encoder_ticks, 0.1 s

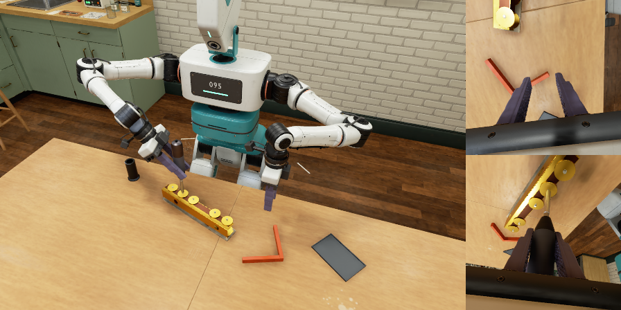R joints 104 39 -104 103 -52 55 131, 422 -8 176, -12 61 -79, -98 -20 0, 37. L joints 80 62 -69 111 -90 103 -41, 421 300 144, 0 0 -100, -100 0 0, 45. Torso joints 291. Base. Camera 1102 401 895, -73 -25 -64, -34 94 2
3233,2489,868,3223,1452,2670,3534,37,2959,2749,1264,3313,1020,3223,1578,45,291,0,0,2048

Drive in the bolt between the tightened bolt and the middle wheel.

3233,2489,868,3224,1452,2670,3534,27,2958,2749,1264,3313,1020,3223,1578,45,291,0,0,2048
